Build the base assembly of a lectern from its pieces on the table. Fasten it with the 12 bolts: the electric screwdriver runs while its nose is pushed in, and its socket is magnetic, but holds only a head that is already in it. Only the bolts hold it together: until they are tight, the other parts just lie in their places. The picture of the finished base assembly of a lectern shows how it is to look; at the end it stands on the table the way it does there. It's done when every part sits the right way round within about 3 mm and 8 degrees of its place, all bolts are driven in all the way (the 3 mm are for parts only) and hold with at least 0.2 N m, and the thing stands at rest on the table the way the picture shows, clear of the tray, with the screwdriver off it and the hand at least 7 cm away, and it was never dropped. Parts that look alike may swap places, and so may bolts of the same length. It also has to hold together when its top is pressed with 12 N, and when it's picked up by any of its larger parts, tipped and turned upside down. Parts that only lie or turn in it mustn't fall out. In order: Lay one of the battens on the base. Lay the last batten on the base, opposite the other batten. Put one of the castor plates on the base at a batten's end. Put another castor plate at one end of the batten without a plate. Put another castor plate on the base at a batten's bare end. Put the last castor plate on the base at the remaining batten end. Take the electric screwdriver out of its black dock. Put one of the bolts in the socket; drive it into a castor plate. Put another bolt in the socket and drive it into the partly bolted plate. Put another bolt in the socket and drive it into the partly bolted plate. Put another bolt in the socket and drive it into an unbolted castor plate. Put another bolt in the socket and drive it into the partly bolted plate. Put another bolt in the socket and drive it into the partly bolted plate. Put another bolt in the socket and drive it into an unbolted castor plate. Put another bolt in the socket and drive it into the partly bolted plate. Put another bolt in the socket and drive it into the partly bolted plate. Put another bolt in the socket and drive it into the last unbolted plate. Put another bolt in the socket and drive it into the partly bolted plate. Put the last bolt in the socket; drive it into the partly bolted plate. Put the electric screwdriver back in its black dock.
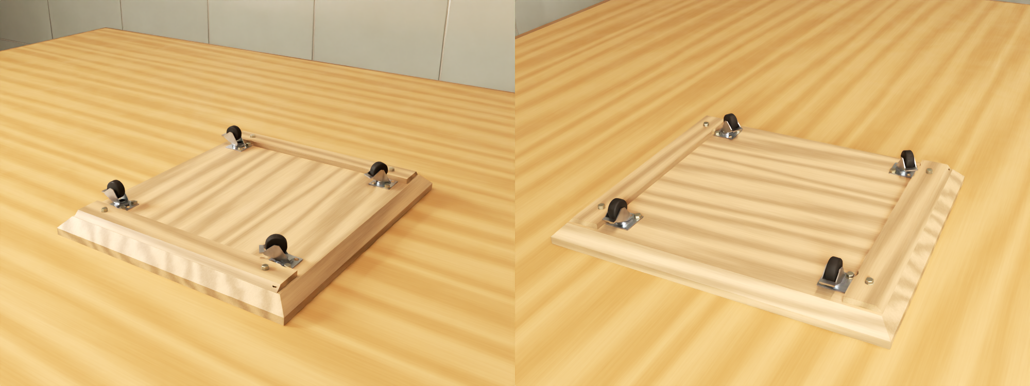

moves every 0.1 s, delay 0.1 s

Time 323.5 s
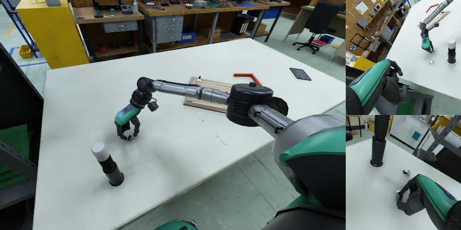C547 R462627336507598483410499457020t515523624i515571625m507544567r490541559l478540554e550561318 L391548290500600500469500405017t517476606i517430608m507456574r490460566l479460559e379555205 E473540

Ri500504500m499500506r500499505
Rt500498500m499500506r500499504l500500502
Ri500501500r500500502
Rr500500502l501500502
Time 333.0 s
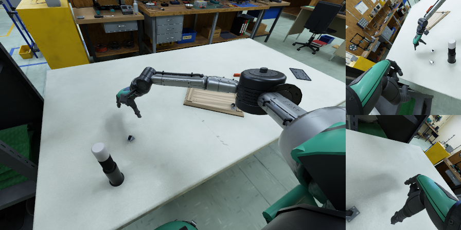C547 R456619364500600500413500549069t515488623i515602625m506543574r490540566l479539560e554553321 L391548290500600500469500405017t517476606i517430608m507456574r490460566l479460559e379555205 E473540

R503500487501497500500t500514501i500488497e508497500
R505500484501496501500i500490492
R505499482500495501500i500489485
R505500481500495501500t500502497i501489485
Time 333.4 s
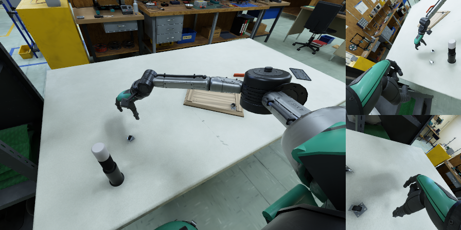C547 R458619359499600501411498545045t515504625i515585620m506543574r490540566l479539560e559552321 L391548290500600500469500405017t517476606i517430608m507456574r490460566l479460559e379555205 E473540

R505500481500495501500t500506492i501490490
R505500481500495500500t500511484i501490496
R504499480500495500500t500510484i500494499
R504499481500495501500t501509489i501495500
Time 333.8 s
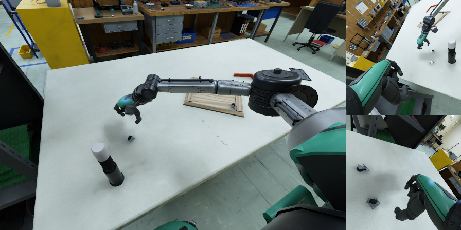C547 R459619350498600501407497538029t516513614i517572608m506543574r490540566l479539560e563552320 L391548290500600500469500405017t517476606i517430608m507456574r490460566l479460559e379555205 E473540

R504500481500495501500t501509496i500495500
R505500482500495501500t502511499
R505500481500495501500t500504499i500496499e509497499
R505500481500495501500t501510496i502489494m500500497r500501498l500501498
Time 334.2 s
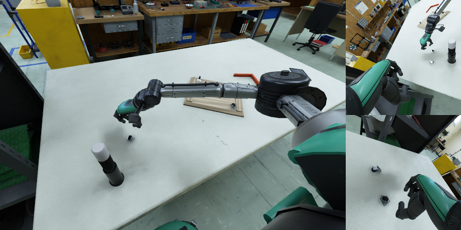C547 R461619342496600502405496531015t517524607i517566608m506543574r490540566l479539560e568552319 L391548290500600500469500405017t517476606i517430608m507456574r490460566l479460559e379555205 E473540

R504502482500496500500t502518492i504480489r500500497l501500497
R503505484500496500500t502520492i504482490m500500497r500500497l501500497
R502510490t500495503i498510505m500500502r500500502l500500502
R501513496t499490504r500500502l500500502
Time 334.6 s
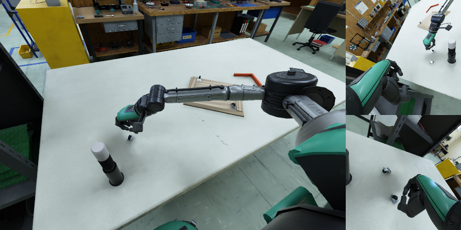C547 R463620335495600502403495525000t518538601i520551600m506543571r490540563l479539557e570553318 L391548290500600500469500405017t517476606i517430608m507456574r490460566l479460559e379554205 E473540

R500515499t499490505i497513507
R499515500r500500501l500500501
R499512501t500499501
R500509500
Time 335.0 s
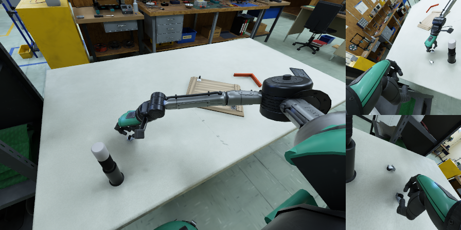C547 R463627335495600501403495525011t517528607i517565608m506543574r490540566l479539559e569555318 L391548290500600500469500405017t517476606i517430608m507456574r490460566l479460559e379554205 E473540

R500505500
hold
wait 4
R500501500
R500503499
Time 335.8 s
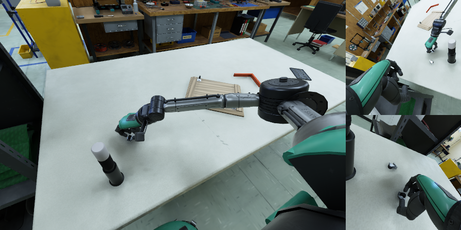C547 R463629335495600501403495525011t517528606i517565608m506543574r490540566l479539560e568556317 L391548290500600500469500405017t517476606i517430608m507456574r490460566l479460559e379554205 E473540

R500504499
R500504499
R500504500
hold
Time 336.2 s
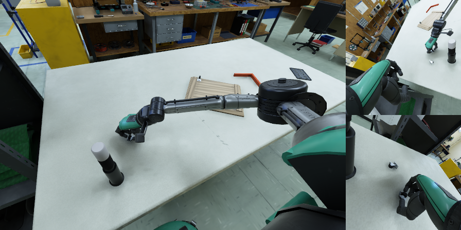C547 R463630334495600501403495525011t517528606i517565608m506543574r490540566l479539560e568557317 L391548290500600500469500405017t517476606i517430608m507456574r490460566l479460559e379554205 E473540

hold
Rt500503500i500497500
Rt500501499i500498499
Rt501504498i501496498m500500499r500500498l500500498
Rt501506498i501494497m500500497r500500497l501500497
Rm500500497
